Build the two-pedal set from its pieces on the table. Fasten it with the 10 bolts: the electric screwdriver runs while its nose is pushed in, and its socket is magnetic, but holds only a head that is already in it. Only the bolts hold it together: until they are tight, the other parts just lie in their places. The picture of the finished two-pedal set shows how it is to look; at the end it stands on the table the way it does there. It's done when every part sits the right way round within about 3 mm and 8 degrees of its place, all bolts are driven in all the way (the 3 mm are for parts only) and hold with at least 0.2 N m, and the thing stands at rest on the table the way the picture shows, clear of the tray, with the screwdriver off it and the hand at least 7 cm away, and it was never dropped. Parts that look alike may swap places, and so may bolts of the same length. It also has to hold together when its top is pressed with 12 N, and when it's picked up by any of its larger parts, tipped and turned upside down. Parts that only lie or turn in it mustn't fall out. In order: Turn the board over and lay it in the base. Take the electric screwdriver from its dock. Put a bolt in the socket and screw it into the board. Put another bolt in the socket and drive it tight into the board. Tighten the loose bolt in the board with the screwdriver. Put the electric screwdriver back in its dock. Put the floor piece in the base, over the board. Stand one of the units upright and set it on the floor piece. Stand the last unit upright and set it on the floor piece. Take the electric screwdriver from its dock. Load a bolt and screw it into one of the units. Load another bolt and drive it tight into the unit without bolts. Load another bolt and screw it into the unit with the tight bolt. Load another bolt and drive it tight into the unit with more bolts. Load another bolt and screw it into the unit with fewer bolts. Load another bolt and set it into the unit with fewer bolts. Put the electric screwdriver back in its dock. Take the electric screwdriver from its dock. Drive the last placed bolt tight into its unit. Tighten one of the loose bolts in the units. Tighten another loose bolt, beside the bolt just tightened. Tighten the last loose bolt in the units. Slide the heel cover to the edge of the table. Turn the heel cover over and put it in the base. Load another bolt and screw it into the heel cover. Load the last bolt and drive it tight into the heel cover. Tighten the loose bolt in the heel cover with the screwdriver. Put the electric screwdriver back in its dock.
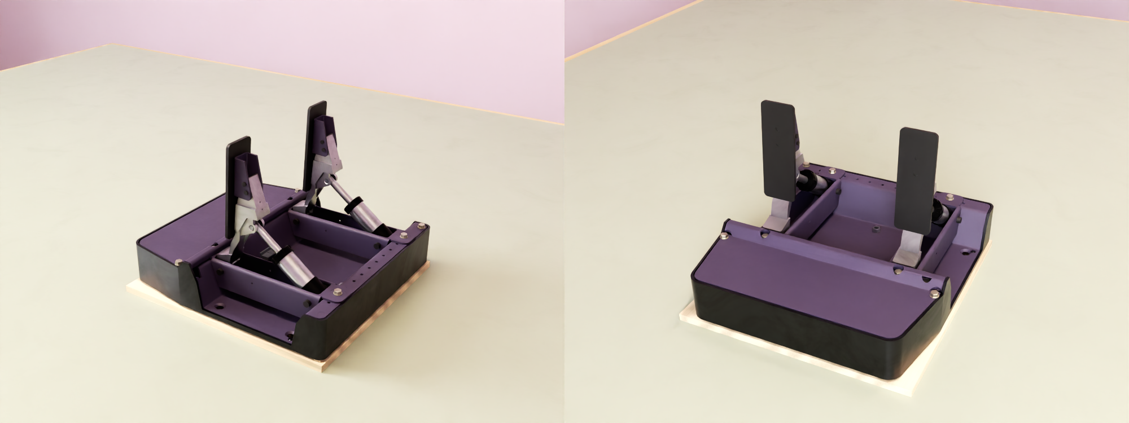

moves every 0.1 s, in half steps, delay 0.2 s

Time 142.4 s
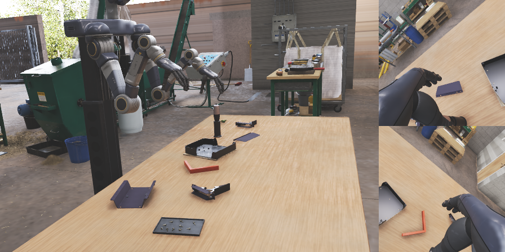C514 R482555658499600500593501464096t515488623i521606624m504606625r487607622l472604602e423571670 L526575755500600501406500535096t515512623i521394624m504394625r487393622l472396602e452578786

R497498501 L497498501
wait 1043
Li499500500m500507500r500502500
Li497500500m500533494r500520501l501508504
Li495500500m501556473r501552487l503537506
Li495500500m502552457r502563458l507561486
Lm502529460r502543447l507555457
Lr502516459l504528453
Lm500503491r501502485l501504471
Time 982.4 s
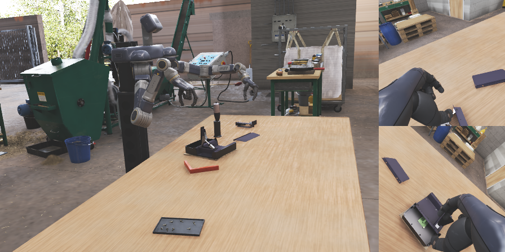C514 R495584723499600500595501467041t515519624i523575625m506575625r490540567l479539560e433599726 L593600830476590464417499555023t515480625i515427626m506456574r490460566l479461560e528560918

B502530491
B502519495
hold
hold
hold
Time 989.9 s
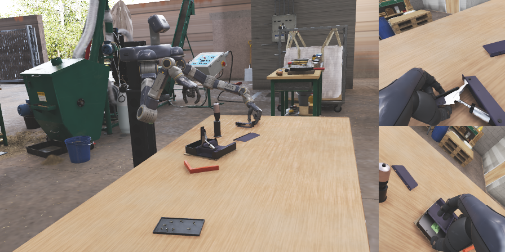C514 R499584737499600500593501464041t515519624i523575625m506575625r490540567l479539560e436599739 L597642834474590465419499558012t515473625i515434626m506456574r490460566l479461560e532582919

Lt500501500i501507500
Lt500496499i500506499
Lt502484495i503516494m500500498r500500498l500500498
Lt503472490i505526488m500500497r500500497
Lt504468487i506529485l501500497
Lt504468487i506529486m500500497r500500497l501500497
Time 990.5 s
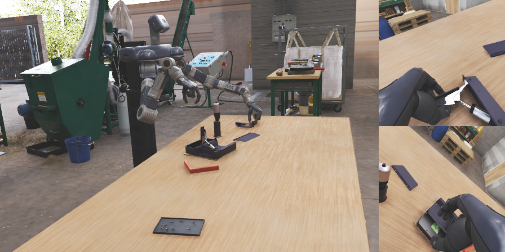C514 R499584737499600500593501464041t515519624i523575625m506575625r490540567l479539560e436599739 L597642834474590465419499558008t515471624i516440626m506456573r490460565l479461559e532582919

Lm500500497r500500497
Lm500500497l500500498
Lm500500497r500500497l500500498
Lm500500497l500500498
Lm500500497r500499497l500499498
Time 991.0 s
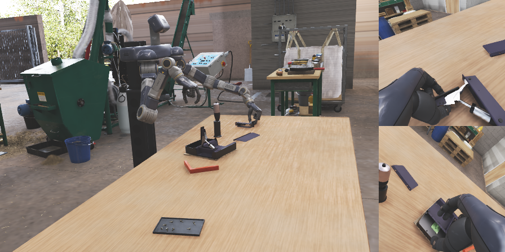C514 R499584737499600500593501464041t515519624i523575625m506575625r490540567l479539560e436599739 L597642834474590465419499558007t515470624i516440625m506456569r490460560l479461555e532582919

Lm500500497l500499498
Lm500500497r500499498
Lm500500497r500499498l500499498
L498498499501500498500m500499498
L494490498506500494500r500499499
L493482495515500488500r499498499l500499499
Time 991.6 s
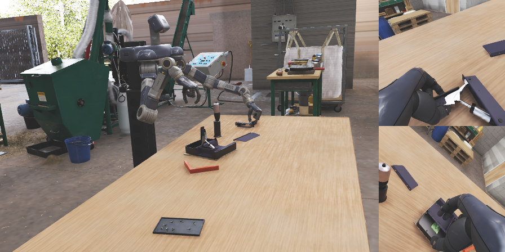C514 R499584737499600500593501464041t515519624i523575625m506575625r490540567l479539560e436599739 L597642834474590465419499558007t515470624i516440625m506456564r490459557l479459552e532582919

L491472490526500481500
L487466487533500478500
L484464484534500474500e536432487
L483466481534500474500
L482470479534500476500
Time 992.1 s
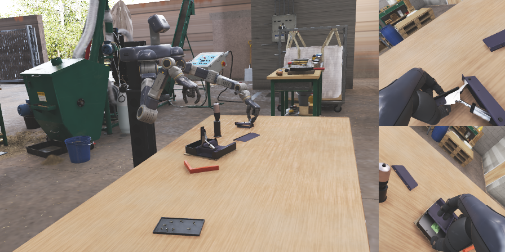C514 R499584737499600500593501464041t515519624i523575625m506575625r490540567l479539560e436599739 L595636833489598485419499558007t515470624i516440625m506455563r490457556l478458550e537572920

L483472477534500476500
L483474475534500474500e530468443
L481476474536500474500
L481478474536500474500
L479480474534500474500t505469487
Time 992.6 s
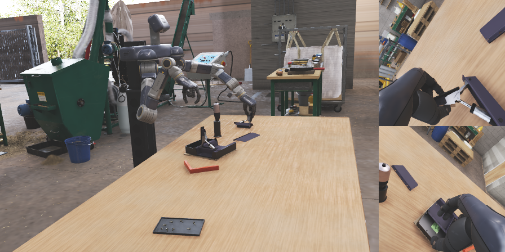C514 R499584737499600500593501464041t515519624i523575625m506575625r490540567l479539560e436599739 L592628827515597521419500558007t515470624i516440625m506455563r490457556l478458550e546559907

L480482472532500475500
L478484471532502475500e510484417
L479486476529508476500
L479488480525516477500
L479488486520524477500
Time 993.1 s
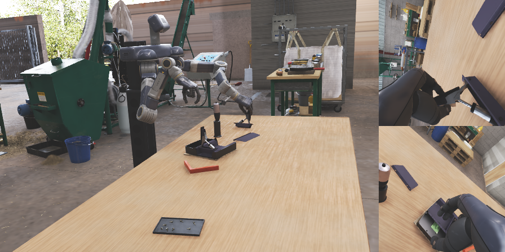C514 R499584736499600500593501464041t515519624i523575625m506575625r490540567l479539560e436599739 L587623820537580547420501560007t516470624i516440625m506455563r490457556l478458550e550555887

L481488489516532478500t503469487e503484486
Re503500497 L482492490514534479500t502469487
L482494490513534481500
L482494490513536481500t501469487
L482500492513536481500
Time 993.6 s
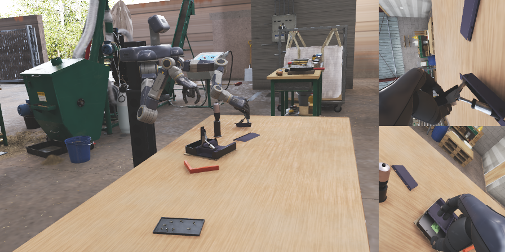C514 R499584736499600501593501464041t515519624i523575625m506575625r490540567l479539560e436599738 L584621817562564546438504579007t518470624i516440625m506455563r490457556l478458550e550552883

L484502492513536481500
L486502493513534481500
L489504494510528484500e499502508
Re500500500 L492506493508522490500t500469487e499516515
L496512494504512495500
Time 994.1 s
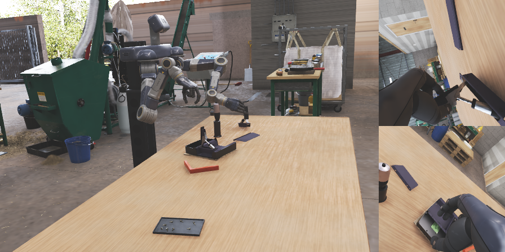C514 R499584736499600501593501464041t515519624i523575625m506575625r490540567l479539560e436599739 L581620813584546528468502595007t518470624i516440625m506455563r490457556l478458550e551549883

L498514493i506529486
L500512494
L499510497500500500500
hold
hold
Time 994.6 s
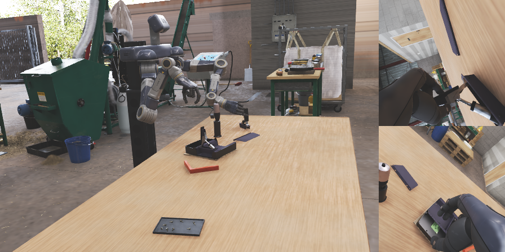C514 R498584736499600501593501464041t515519624i523575625m506575625r490540567l479539560e436599739 L581623810588542522475500597007t515469624i516440625m506455563r490457556l478458550e550553884

Li506530485
hold
Lt503470488
hold
hold
hold
hold
hold
hold
hold
hold
hold
hold
Lt504471488
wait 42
Lt504474490i505528487
Lt503479493i504523491
L501502504t502485496i502516494
Lt500495499i500506499
Lt500501500i500499500
Lt500502500i500499500
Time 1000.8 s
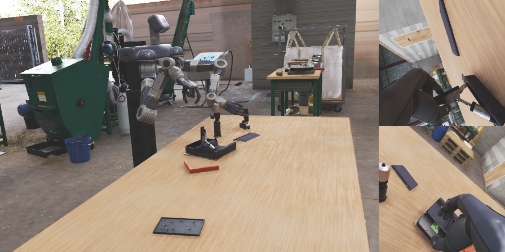C514 R498584736499600501593501464041t515519624i523575625m506575625r490540567l479539560e436599739 L581623810588542522475500597007t515469624i515439626m506455563r490457556l478458550e550553884

Lt500503500i500498499
Lt500504500i500498499
Lt500505500i500494499m500502503r500502504l500502503
Li500495499m500501503r500501504l500501503
Li500496499m500501507r500502507l501502506
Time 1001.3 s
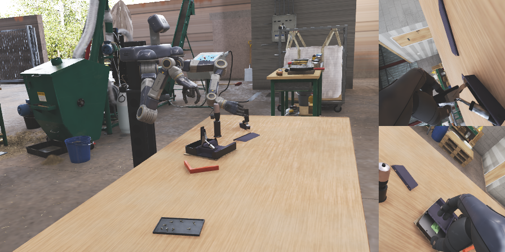C514 R499584736499600501593501464041t515519624i523575625m506575625r490540567l479539560e436599739 L581624810588542522475500597013t515473624i515433626m506455563r490457556l478458550e550553884

Li500499500m500500506r500500504l500501503
Lt500505500i500496500m500500506
L497498501t500507500i500495500m500500502r500500502l500500502
L494494500t500505500i500496500m500500502
L482486498t500505500i500496500m500500502r500500502
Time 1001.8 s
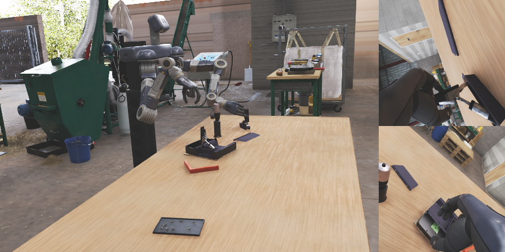C514 R499584736499600500593501464041t515519624i523575625m506575625r490540567l479539560e436599739 L581624810588542523475500597021t515478624i515427625m506456572r490459562l478461556e550553884

L470476496r500500502l500500502
L468466495
L474462495m500500501r500501501
L480466495r500501501e501480492
L486476497
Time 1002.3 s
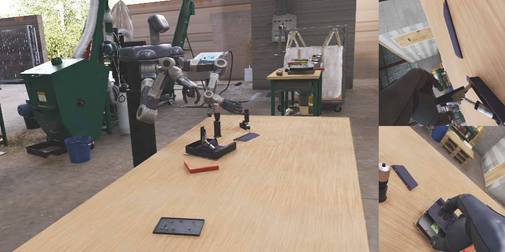C514 R498584736499600501593501464041t515519624i523575625m506575625r490540567l479539560e436599739 L575618809588542522475500597029t515484624i515422625m506456574r490459565l478461559e550551883

L494486500
hold
hold
hold
hold
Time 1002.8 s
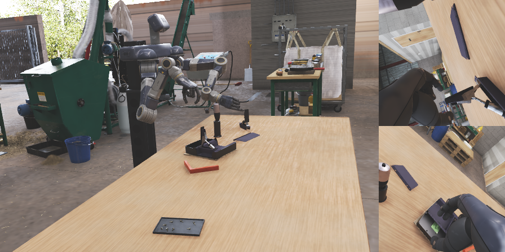C514 R499584736499600501593501464041t515519624i523575625m506575625r490540567l479539560e435599740 L573614808588542522475500597029t515484624i515422625m506456574r490460566l478461559e550549882

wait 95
Lt500501500i500498501m500500501
Lt500508501i502491502m499499513
Lt500518501i504484502m498488534
Lt501524500i506478499m499458547
Lt501521498i506481497m501445536
Li505488498m502450517
Lm502475502
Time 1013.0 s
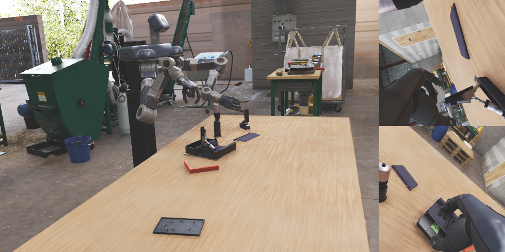C514 R499584736499600501593501464041t515519624i523575625m506575625r490540567l479539560e435599740 L573614808588542522475500597071t515504625i520402626m504434618r490460566l478461559e550549882

Lm500488500
hold
Lm500497500
hold
hold
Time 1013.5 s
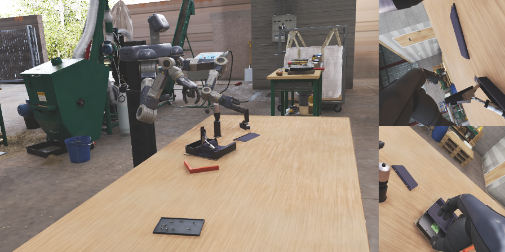C514 R499584736499600501593501464041t515519624i523575625m506575625r490540567l479539560e435599740 L573614808588542522475500597096t515512623i523395625m506394626r490460566l478461559e550549882

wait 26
L498492512497496501500t500497501i500502501m500501500
L498482529495492502500t500488503i500506502m500506501r500500498l501500499
L499466551492486504500t500478504i500511503m500512501r500500497l501500497
L500452572488478504500t500464503i499519503m500520500e503476554
L498444584485474506500t500472501m500515499r500500497
L500444587487472508500t501473497i499515499m500514498r500500497l500500498
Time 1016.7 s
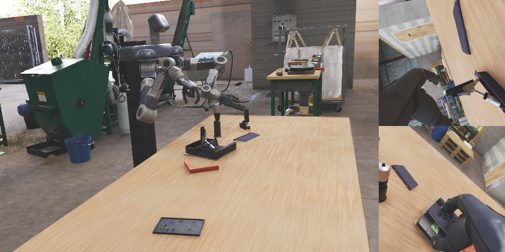C514 R499584736499600501593501464041t515519624i523575625m506575625r490540567l479539560e436599739 L573609816585545527467504594079t516497627i523404627m506402626r490460564l479461557e551546890

L502444587487472508500t501487496i500513498m500511499l501499498e489470575
L502446592485472507500t499511498i501504497m500506500r500500502l500500504
L500458572488478504500r500501503e482496570
L498480535495490502500t499516500e486542548
Re500500500 Lr500500502e488574530
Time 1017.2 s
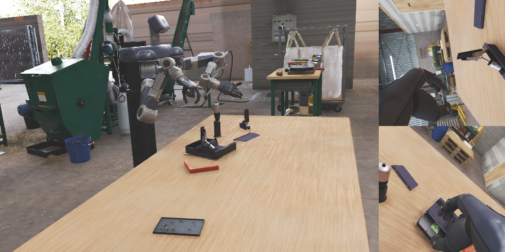C514 R499584736499600501593501464041t515519624i523575625m506575625r490540567l479539560e436599738 L573596838574555539446513583031t516469624i523425626m506421625r490460562l479460555e548540908

Le484588522
Le480586516
Lr500499501e474588514
Le469584510
Le465584505
